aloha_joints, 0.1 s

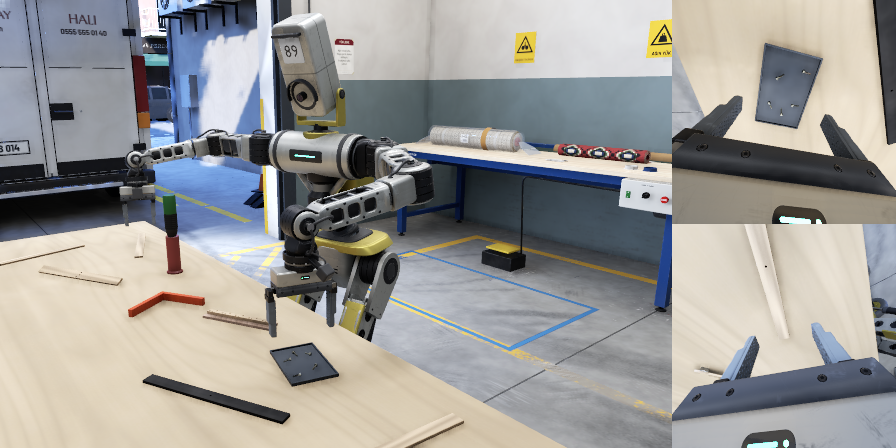R joints 92 108 -100 82 -79 80 -82, 249 -622 863, 10 14 -98, -83 56 0, 74. L joints 87 49 -97 71 91 -81 -98, 532 343 846, 0 0 -100, 87 -50 0, 110. Torso joints 360. Base. Camera 1305 1023 1306, -77 -59 -24, -61 79 -1
[1.516, 0.848, -1.687, 1.232, 1.592, -1.408, -1.706, 1.00, 1.600, 1.878, -1.744, 1.436, -1.383, 1.403, -1.439, 0.67, 0.360, 0.000, 0.000, 0.000]

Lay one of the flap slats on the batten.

[1.526, 0.849, -1.691, 1.233, 1.597, -1.414, -1.706, 1.00, 1.606, 1.870, -1.751, 1.403, -1.383, 1.401, -1.438, 0.67, 0.358, 0.000, 0.000, 0.000]
